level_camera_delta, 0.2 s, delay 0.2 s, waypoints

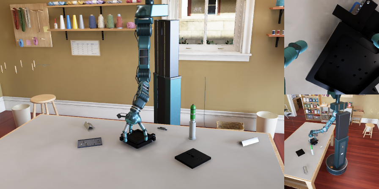R -74 728 1449, -5 100 -5, 73 7 68, 128, tips 0 -56 157, 70 41 153, -69 40 153. Base. Camera 1548, -1 30 95, 100 3 0

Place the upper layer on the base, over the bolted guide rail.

R500509501500500500485t500500500i469482505m530483504 B500500500
